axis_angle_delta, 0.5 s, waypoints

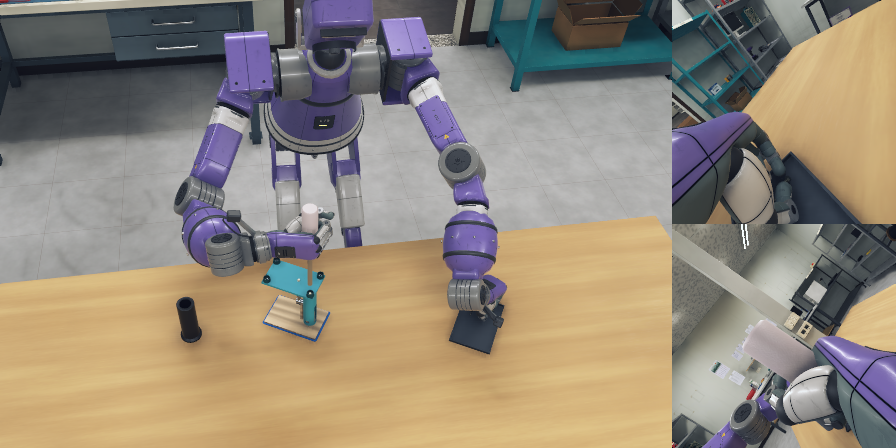R 509 -66 337, -67 74 4, 74 67 3, 0, tips 35 63 103, 20 36 69, 5 36 69, -9 32 63. L 552 323 0, -9 11 -99, 66 -74 -15, 2, tips 17 -35 106, 18 -60 108, 7 -44 74, -10 -40 66. Base. Camera 1502 -246 1362, -68 13 -72, 17 99 3

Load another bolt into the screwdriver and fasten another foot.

right position: 0.0 0.0 0.1; rotation: -0.38 -0.82 0.42 0.6; thumb: -0.1 0.2 -0.1; index: 0.2 1.0 -1.3; middle: 0.1 1.0 -1.2; ring: -0.1 0.9 -0.8
left position: 0.0 0.0 -0.2; rotation: 0.11 -0.16 0.98 0.7; gripper: 0.0; thumb: 0.1 -0.7 -0.3; index: 0.1 0.7 -0.3; middle: 0.0 0.0 -0.5; ring: 0.0 0.0 -0.5
base: 0.0 0.0 0.0
